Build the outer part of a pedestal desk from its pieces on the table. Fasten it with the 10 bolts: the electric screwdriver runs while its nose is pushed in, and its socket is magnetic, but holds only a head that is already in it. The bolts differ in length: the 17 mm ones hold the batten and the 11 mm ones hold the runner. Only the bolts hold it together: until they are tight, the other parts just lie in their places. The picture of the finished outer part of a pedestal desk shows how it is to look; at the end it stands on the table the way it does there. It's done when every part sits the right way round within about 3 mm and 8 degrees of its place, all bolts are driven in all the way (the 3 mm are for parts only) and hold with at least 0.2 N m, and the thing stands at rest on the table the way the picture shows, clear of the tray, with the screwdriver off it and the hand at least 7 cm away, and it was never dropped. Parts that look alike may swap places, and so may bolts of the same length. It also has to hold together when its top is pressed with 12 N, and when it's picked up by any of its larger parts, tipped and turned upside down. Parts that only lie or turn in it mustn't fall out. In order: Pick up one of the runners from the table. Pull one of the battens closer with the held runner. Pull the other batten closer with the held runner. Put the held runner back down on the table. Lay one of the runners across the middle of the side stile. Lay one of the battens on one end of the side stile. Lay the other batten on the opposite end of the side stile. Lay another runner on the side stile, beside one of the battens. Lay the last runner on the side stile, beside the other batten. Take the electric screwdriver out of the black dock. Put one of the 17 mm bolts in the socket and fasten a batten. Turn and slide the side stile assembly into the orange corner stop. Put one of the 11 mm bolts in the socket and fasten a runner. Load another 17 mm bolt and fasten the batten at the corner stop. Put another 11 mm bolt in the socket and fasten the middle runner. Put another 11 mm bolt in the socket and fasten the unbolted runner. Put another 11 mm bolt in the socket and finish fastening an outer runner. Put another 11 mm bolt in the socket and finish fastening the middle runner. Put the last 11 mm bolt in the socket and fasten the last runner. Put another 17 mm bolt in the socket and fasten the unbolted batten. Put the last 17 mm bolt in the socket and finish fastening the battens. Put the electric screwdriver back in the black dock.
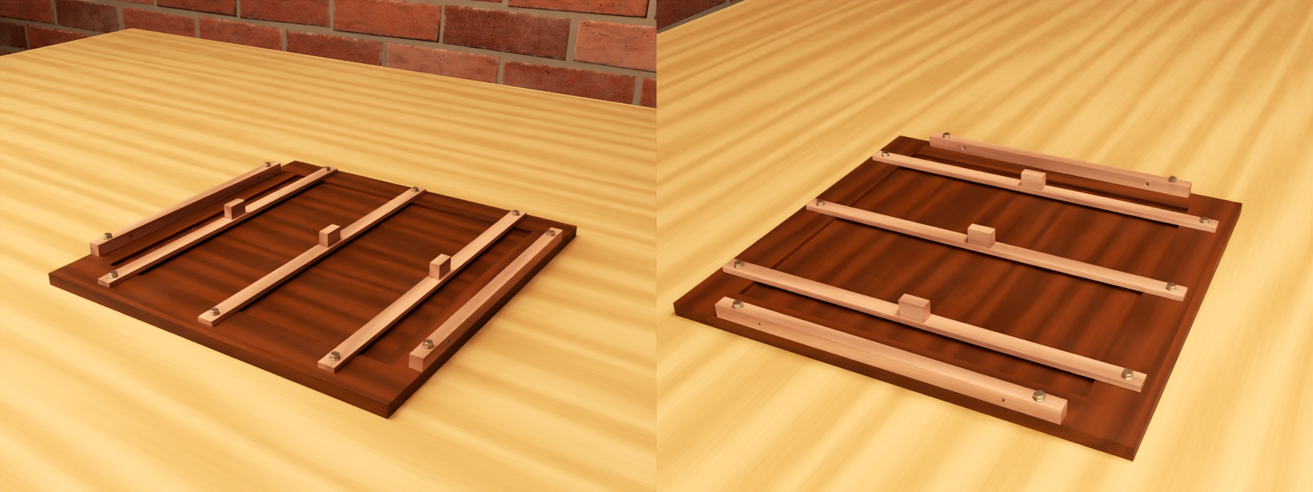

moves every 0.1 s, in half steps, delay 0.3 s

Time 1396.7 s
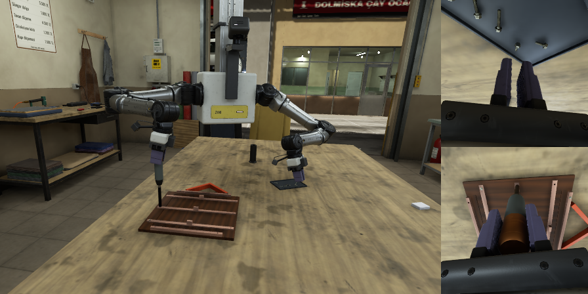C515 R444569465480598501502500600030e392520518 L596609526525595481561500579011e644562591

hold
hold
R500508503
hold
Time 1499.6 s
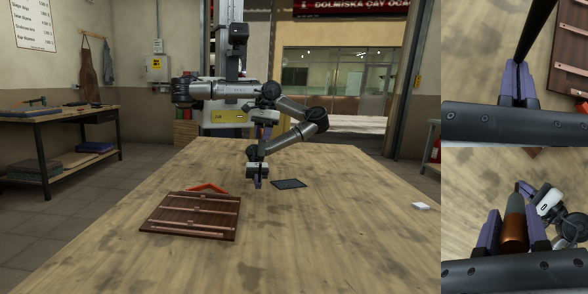C515 R541551487485598490438499579030e466508497 L541601490500549413400500500000e612539539

R500500500500540500500
R500500500500540500500
R500498500501540499500
R499500501501540499500
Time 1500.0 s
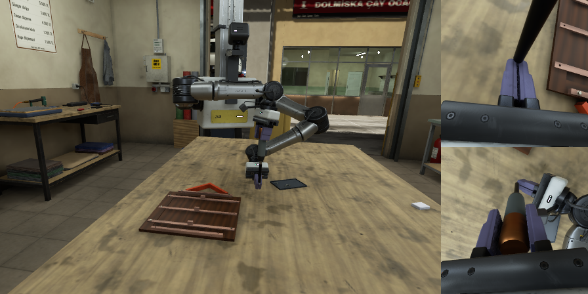C515 R540551487483598494464500593030e467508497 L542601489500549413400500500001e612539539

R500500503500540500500
R501500501500540500500
R500500500500530500500
R500500500500506500500
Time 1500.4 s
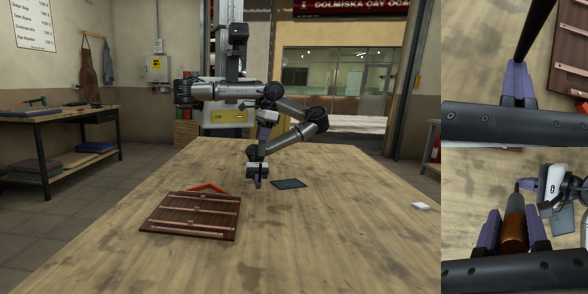C515 R540551487482598499492500600030e468509497 L542601489500549413400500500000e612539539

R500500500500488500500
R500500500500488497500
hold
hold
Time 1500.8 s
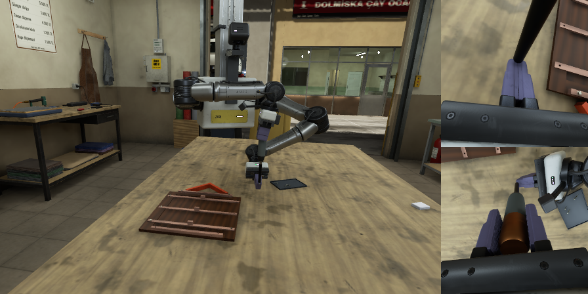C515 R541551488482598501505500600030e468509497 L542601489500549413400500500000e612539539

R501500499
hold
hold
hold
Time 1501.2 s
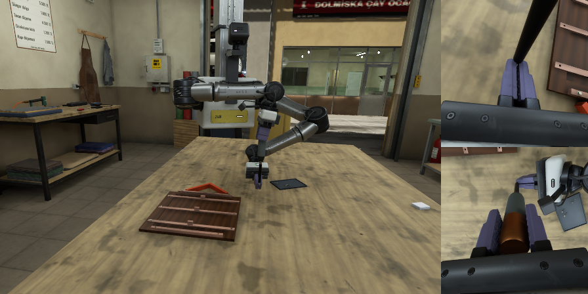C515 R540551488482598500502500600030e468509497 L542601489500549413400500500001e612539539

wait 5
L500500500500500500514
L500500500500500500510
hold
hold
hold
hold
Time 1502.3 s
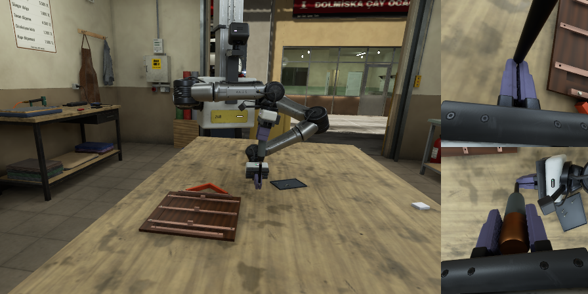C515 R540551488482598500502500600030e468509497 L542601489500549413400500500006e612539539

hold
hold
hold
hold
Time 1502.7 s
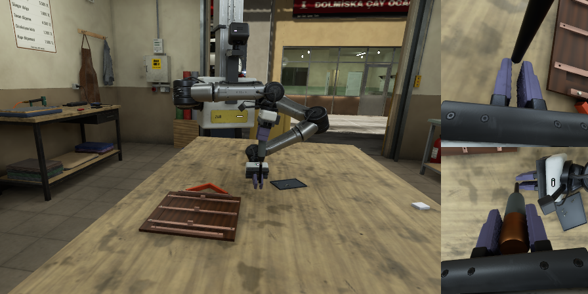C515 R540551488483599500502500600030e468509497 L542601489500549413400500500011e612539539

L500500503
L500502516
R499496499 L500502521
R497494495 L501500511
R491492486 L503498505503498503500
R480494474 L505500518509496508500
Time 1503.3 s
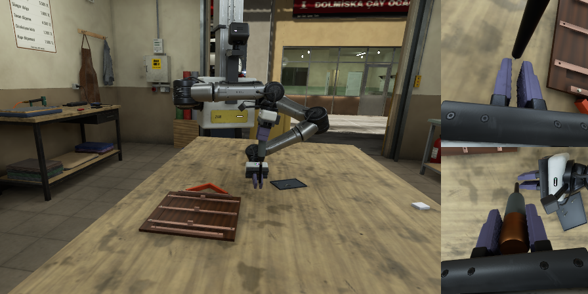C515 R540551487483599500502500600030e467509496 L542602492500549413400500500011e613539539

R468500461 L514506539518492516500
R456506447 L523508552526488525500
R448510435 L534508555534484530503
R445514427 L544508547542480534500
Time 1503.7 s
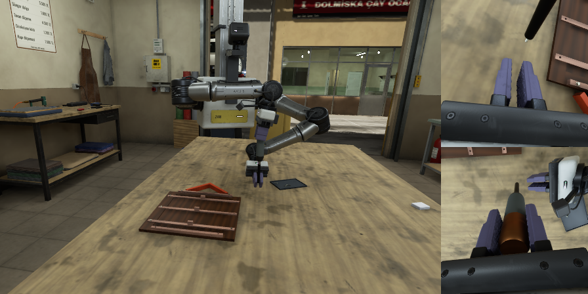C515 R536550483483599500502500600030e464509496 L543602496499554416400494497011e616540541

R443516423 L548508540548474537500
R443520426e470506498 L548506540550470537500e557474545
R446522434 L546504541550468534503
R456522445 L548506542551466529503
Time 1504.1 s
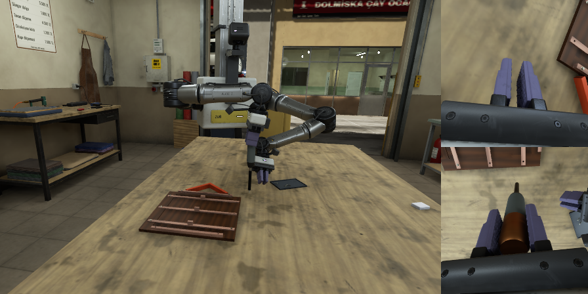C515 R525553468483599501502500600030e456512495 L551604506495575434406474478011e628539550

R468520461 L549508541554464526503
R480514477 L551508542555464522503
R492508488 L551506542554462518495
R498502496 L548508540553462512500
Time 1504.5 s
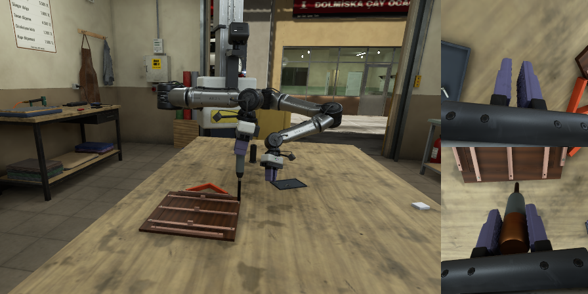C515 R516558457483599501502500600030e452514495 L561605515488592464422469446014e638533559

L543508536549466508500
L536510529540472506505
L527510524531478504500
L515512516520486502500
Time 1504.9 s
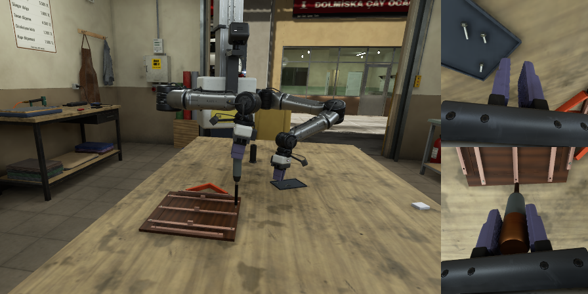C515 R515560455483599500502500600030e451515495 L571607524484599496442487419009e643531565

L506510508510494501500
L503506503
hold
hold
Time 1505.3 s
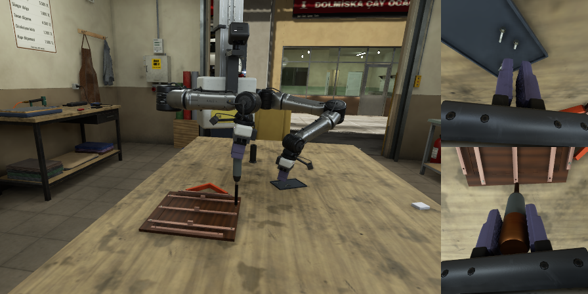C515 R515560456483599500502500600030e451515495 L575609527482598509452499412009e645532567

hold
hold
hold
hold
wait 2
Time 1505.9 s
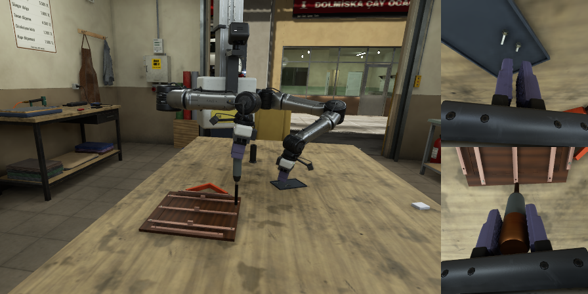C515 R515560456483599500502500600030e451515495 L575609527482598510452499412009e645532567

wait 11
R499502499
R499504499
R497508497
R497508497
R496508499
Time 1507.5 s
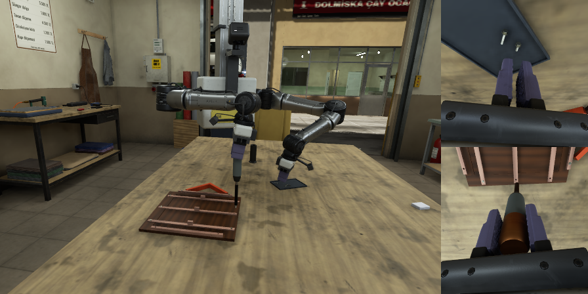C515 R514560455483599500502500600030e451515495 L575609527482598510452499412009e645532567

R497508500
R497508500
R497508497
R497506497
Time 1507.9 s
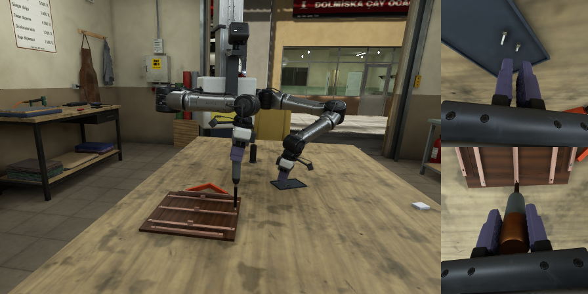C515 R514562455483599500502500600030e451516495 L575609527482598510452499412009e645532567

R497506497
R499506499
R500508500
R501508499
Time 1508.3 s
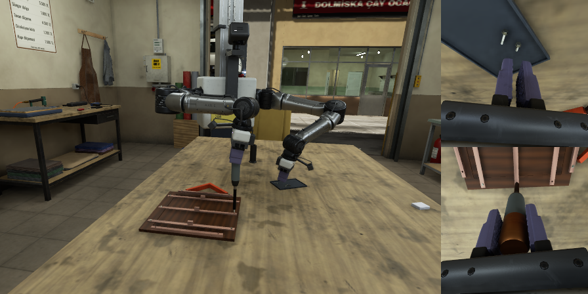C515 R513564455483599501502500600030e450517495 L575609527482598510452499412009e645532567

R501508499
R500508500
R500508500
R500508500
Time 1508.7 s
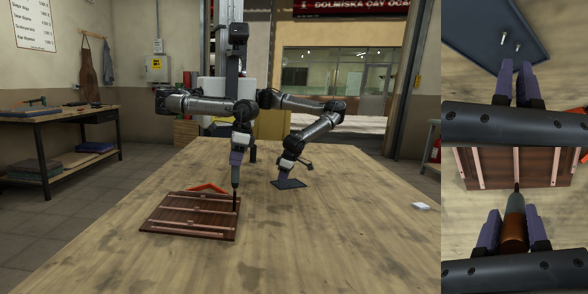C515 R513566455483599500502500600030e450518495 L575609527482598510452499412009e645532567

R500498500
hold
hold
hold
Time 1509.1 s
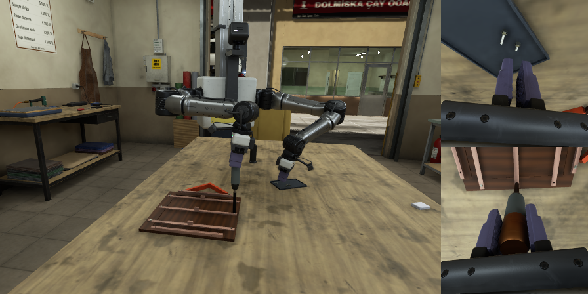C515 R513567455483599501502500600030e450519495 L575609527482598510452499412009e645532567

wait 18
R501500499
R501502499
R504504501
R509504502
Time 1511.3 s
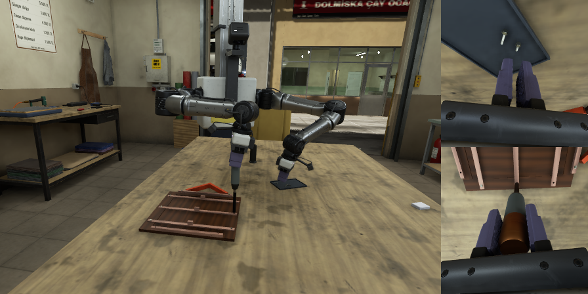C515 R513567455483599500502500600030e450519495 L575609527482598510452499412009e645532567

R501502501
R492500501
R496500499
R507500498
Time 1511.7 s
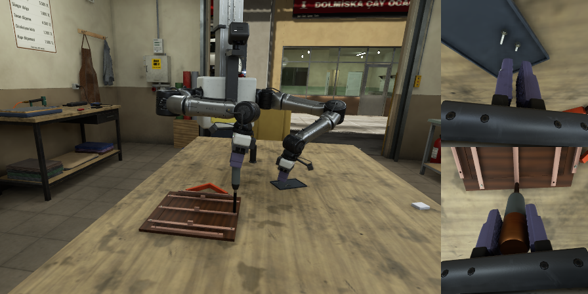C515 R514567455482598501502500600030e451519495 L575609527482598510452499412009e645532567

R506500500500500503500
R495500503
R494500500
R504500496
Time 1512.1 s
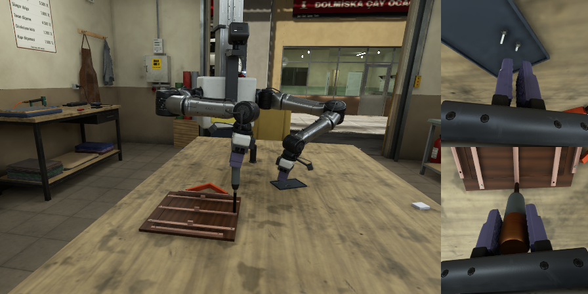C515 R514567455482598501502500600030e451519495 L575609527482598510452499412009e645532567

R505500497
R501500501
hold
hold
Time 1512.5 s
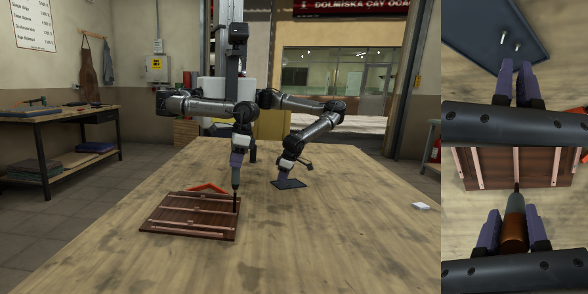C515 R514567455482598501502499600030e452519495 L575609527482598510452499412009e645532567

hold
R500500500
Re501570501
hold
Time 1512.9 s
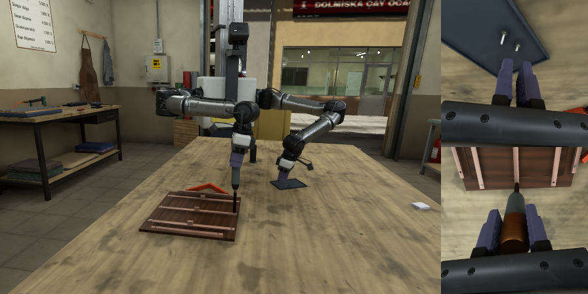C515 R514567455483598501502500600030e451519495 L575609527482598510452499412009e645532567

hold
hold
R499500499
hold
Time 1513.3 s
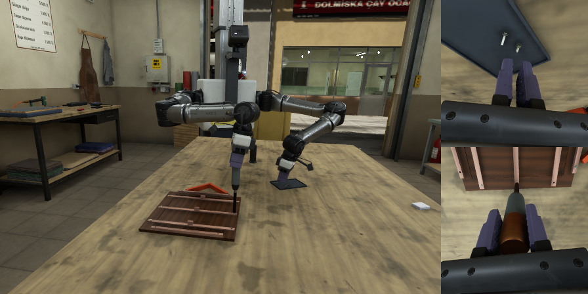C515 R514567455482598500502500600030e451528495 L575609528482598510452500412009e645533567

hold
R500500500
hold
R500502500
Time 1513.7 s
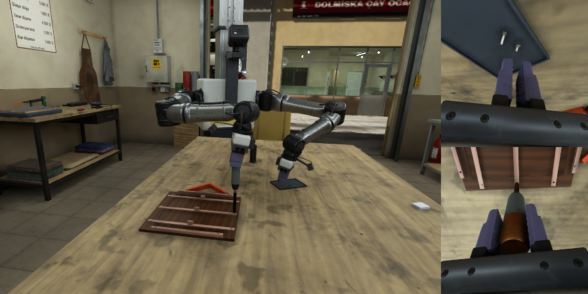C515 R513567455483598500502500600030e451528495 L575609527482598510452500412009e645533567

R500508500
R500510500
R500512500
hold
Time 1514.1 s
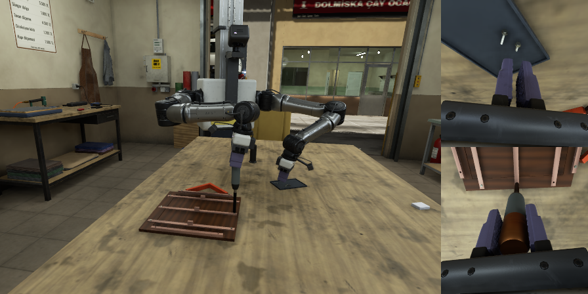C515 R514567455483598501502500600030e451528495 L575609527482598510452499412009e645533567

hold
hold
hold
hold
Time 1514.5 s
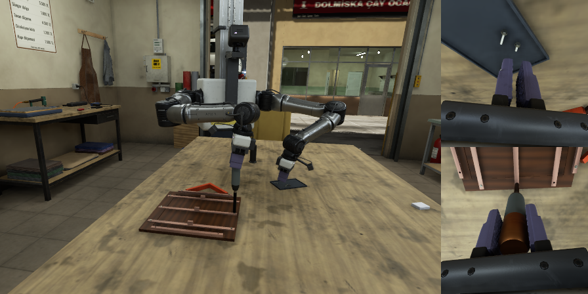C515 R514568455483598501502499600030e451529495 L575609527482598510452499412009e645533567

R499508501
hold
hold
hold
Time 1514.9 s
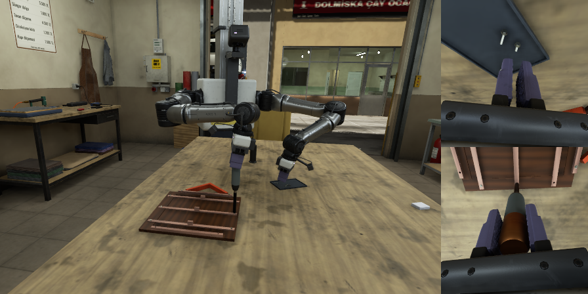C515 R514568455482598501502499600030e451529495 L575609527482598510452499412009e645533567

R500508500
hold
hold
R500508503
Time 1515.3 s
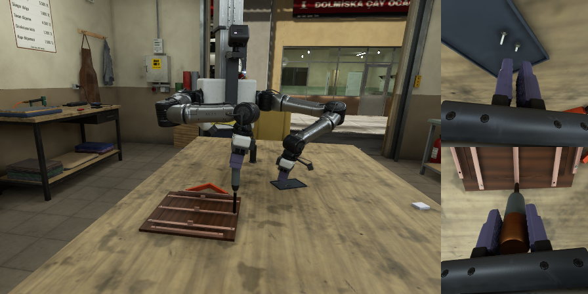C515 R514568455483598501502499600030e451529495 L575609527482598510452499412009e645533567

hold
R499508501
hold
hold
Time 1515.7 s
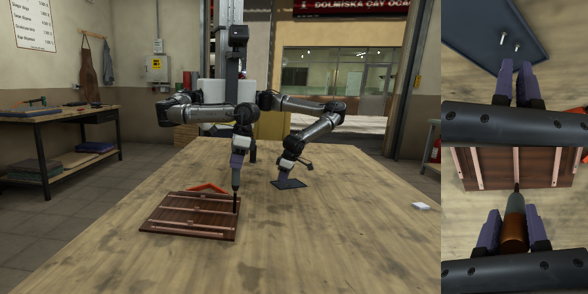C515 R514568455482598501502500600030e451529495 L575609527482598510452499412009e645533567

hold
hold
R500508500
hold
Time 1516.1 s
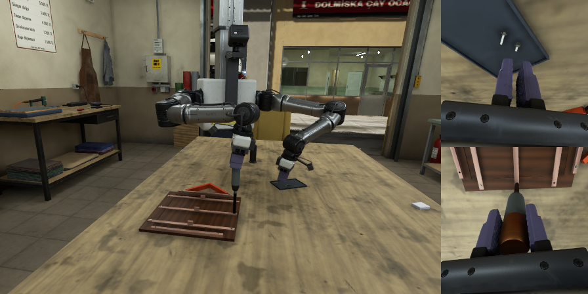C515 R514568455482598501502500600030e451529495 L575609527482598510452499412009e645533567

hold
R499508501
hold
hold
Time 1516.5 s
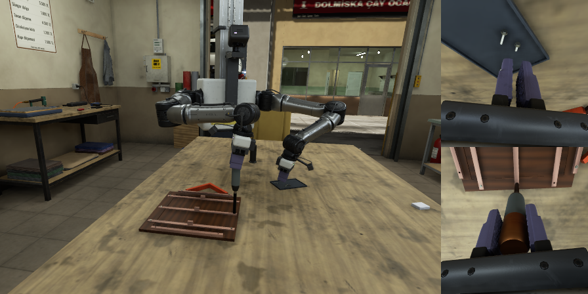C515 R514568455482598501502499600030e451529495 L575609527482598510452499412009e645533567

hold
hold
R499508501
hold
